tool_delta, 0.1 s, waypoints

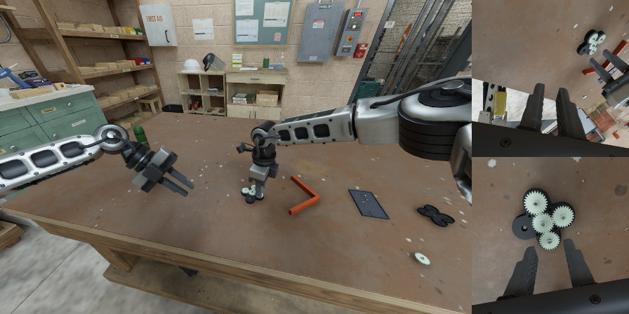R 86 399 381, 4 100 2, 45 -3 89, 33. L -137 323 309, 70 71 -5, 65 -61 45, 16. Base. Camera 445, 0 57 82, 100 0 0

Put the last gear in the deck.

R500500493501501500500 L499499500498499500500 B500500500
